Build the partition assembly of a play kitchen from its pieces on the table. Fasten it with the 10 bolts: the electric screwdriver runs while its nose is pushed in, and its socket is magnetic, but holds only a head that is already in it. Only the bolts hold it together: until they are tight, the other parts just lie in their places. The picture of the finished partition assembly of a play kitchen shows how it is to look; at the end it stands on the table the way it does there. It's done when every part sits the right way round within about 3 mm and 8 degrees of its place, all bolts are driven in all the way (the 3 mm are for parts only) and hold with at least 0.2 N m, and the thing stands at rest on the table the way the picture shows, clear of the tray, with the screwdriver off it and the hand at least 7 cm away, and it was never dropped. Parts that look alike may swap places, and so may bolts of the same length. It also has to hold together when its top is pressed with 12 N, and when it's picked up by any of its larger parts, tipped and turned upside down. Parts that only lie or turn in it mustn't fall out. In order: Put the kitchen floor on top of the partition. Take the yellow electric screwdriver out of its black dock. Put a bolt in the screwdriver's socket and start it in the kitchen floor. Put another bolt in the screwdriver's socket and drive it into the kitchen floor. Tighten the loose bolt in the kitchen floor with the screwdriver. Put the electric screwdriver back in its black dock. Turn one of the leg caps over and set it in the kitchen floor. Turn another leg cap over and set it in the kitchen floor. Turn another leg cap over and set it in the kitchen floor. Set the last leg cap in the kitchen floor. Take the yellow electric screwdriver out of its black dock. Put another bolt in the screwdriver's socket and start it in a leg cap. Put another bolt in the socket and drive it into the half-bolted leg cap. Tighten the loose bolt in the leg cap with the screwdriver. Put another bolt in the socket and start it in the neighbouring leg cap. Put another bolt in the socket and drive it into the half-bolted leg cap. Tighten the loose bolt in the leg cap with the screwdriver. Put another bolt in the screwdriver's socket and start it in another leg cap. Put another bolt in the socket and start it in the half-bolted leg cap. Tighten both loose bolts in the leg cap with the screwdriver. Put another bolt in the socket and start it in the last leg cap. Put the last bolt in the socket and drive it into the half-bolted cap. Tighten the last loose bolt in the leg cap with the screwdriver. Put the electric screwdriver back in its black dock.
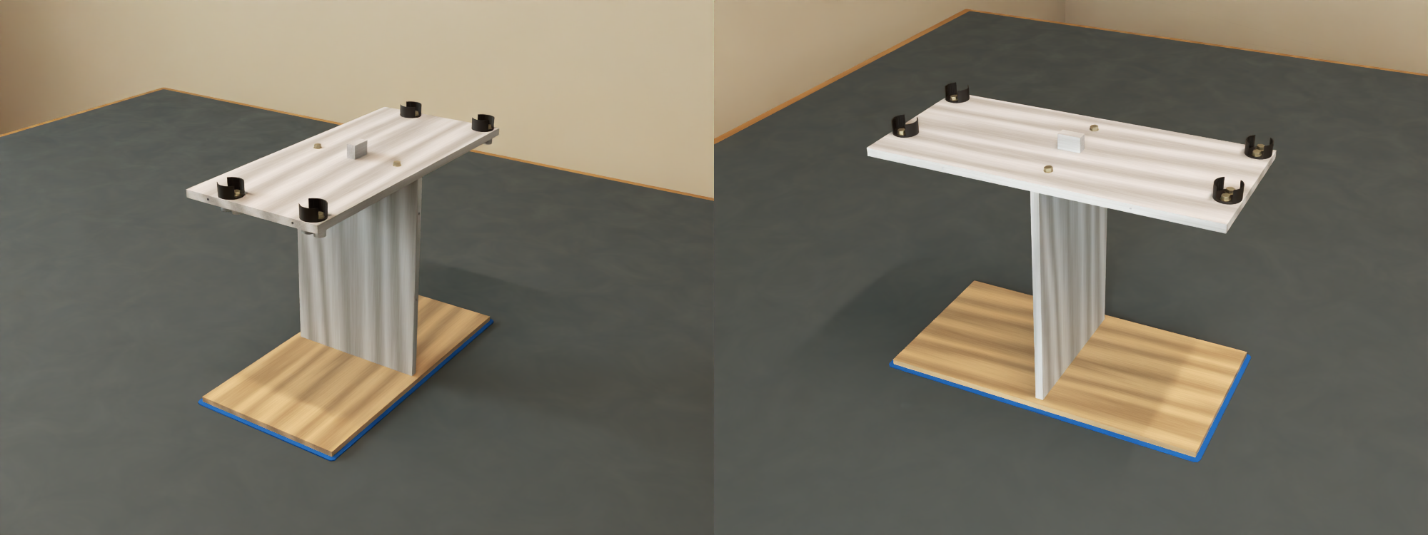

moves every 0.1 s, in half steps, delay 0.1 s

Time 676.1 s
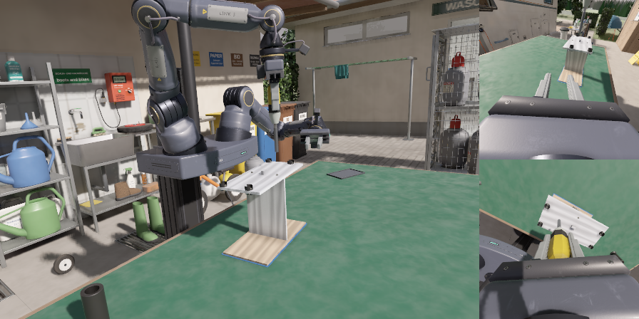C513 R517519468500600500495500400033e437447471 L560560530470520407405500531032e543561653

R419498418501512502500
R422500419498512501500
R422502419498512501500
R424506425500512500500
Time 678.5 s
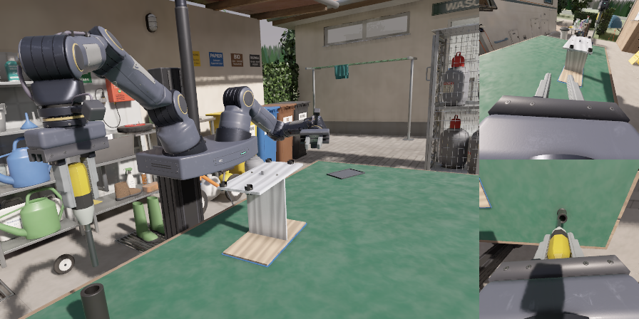C513 R424548373500600501451501413033e412478449 L560560530470520407405500531032e543561653

R498526501
R502510504
hold
hold
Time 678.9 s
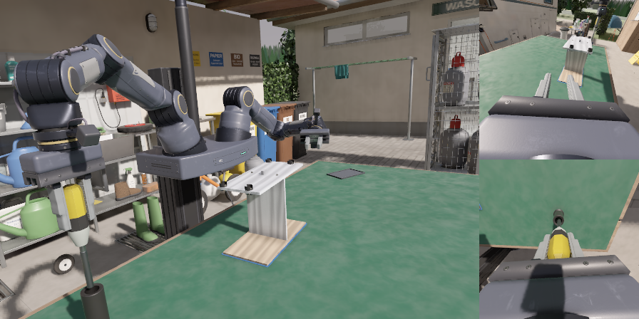C513 R424554372500600500450500413033e412479448 L560560530470520407405500531032e543561653

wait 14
R499500503
R498506505
R496516506
R497524503
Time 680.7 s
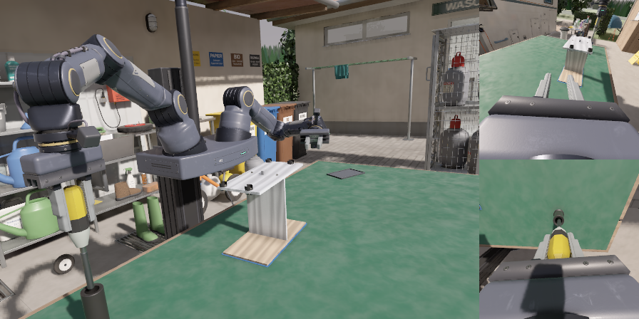C513 R423555372500600500450500413033e412479448 L560560530470520407405500531032e543561653

R499536503
R501548502
R501554502
R498556501
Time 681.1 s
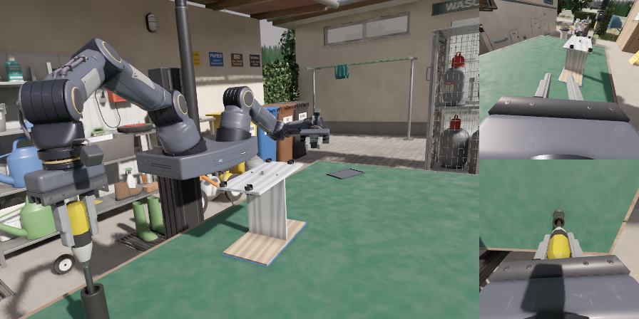C513 R423564372500600500450500413033e411484446 L560560530470520407405500531032e543561653

R498550501
R499542503e494528490
R499530503
R500526504
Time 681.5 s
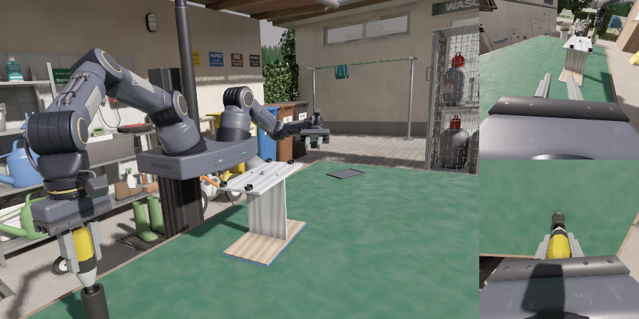C513 R423575372500600500450500413033e410489444 L560560530470520407405500531032e543561653

R500518504
R499510503
R496506502
hold
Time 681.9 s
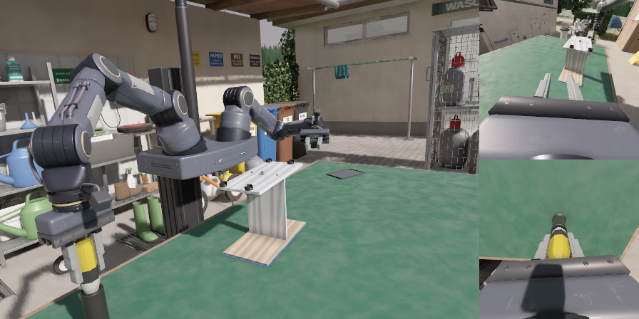C513 R424579373500600501450501413033e410491444 L560560530470520407405500531032e543561653

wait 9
R496502502500500500523
hold
hold
hold
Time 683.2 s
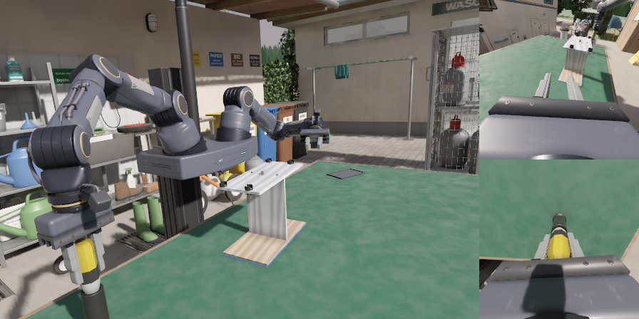C513 R423579373501600501450501413041e410491444 L560560530470520407405500531032e543561653

hold
R501498502
R501494502
R501482502
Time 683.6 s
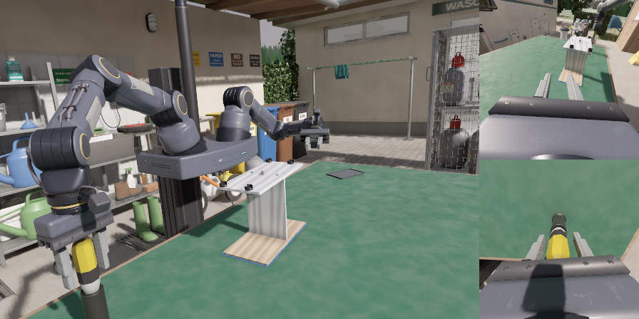C513 R423580372500600501450501413056e410491444 L560560530470520407405500531032e543561653

R499466503
R499442503
R499424503
R501412502
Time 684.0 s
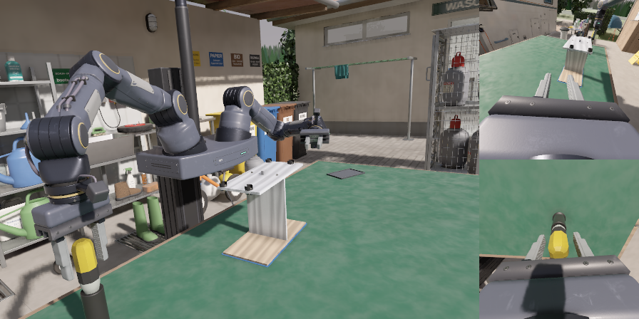C513 R423571372500600501450501413056e410485446 L560560530470520407405500531032e543561653

R498414501
R498432501
R496454502
R497478503
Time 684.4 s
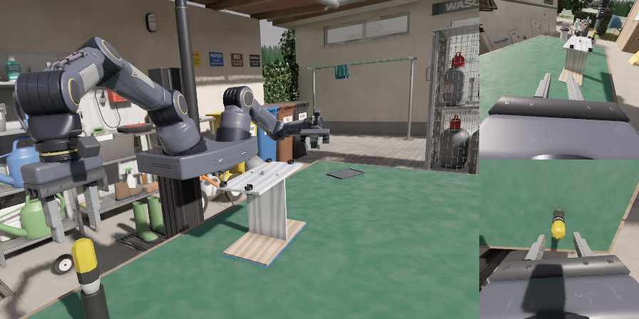C513 R423556372500600500450501413056e411479448 L560560530470520407405500531032e543561653

hold
hold
hold
hold
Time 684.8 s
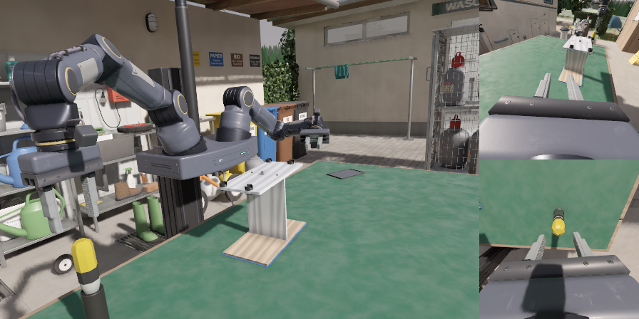C513 R423554372500600501450501413056e411479448 L560560530470520407405500531032e543561653

hold
hold
hold
hold
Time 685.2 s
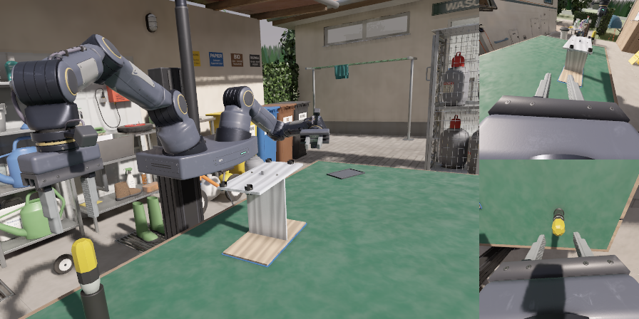C513 R423554372500600501450501413056e411479448 L560560530470520407405500531032e543561653

hold
hold
hold
hold
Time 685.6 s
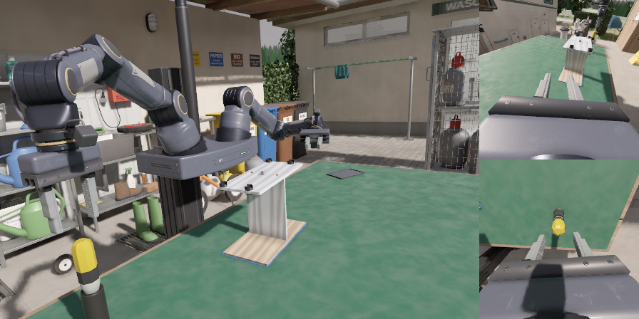C513 R423554372500600501450501413056e411479448 L560560530470520407405500531032e543561653

done
